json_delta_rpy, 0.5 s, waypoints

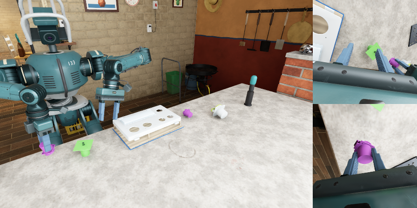R 475 -152 94, 3 -8 -100, 97 25 1, 33. L 518 92 158, 21 -30 -93, 19 -92 33, 57. Base. Camera 1171 -115 530, -74 51 -43, 57 82 -1

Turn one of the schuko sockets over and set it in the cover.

{"right": {"position": {"x": 1.3, "y": 93.0, "z": 41.3}, "rotation": {"roll": 40.0, "pitch": 9.8, "yaw": -0.5}, "grip": 0.00}, "left": {"position": {"x": -26.3, "y": 29.1, "z": 49.3}, "rotation": {"roll": -29.2, "pitch": 23.2, "yaw": 10.3}, "grip": 0.48}, "base": {"forward": 0.0, "left": 0.2, "turn_left": 0.0}}
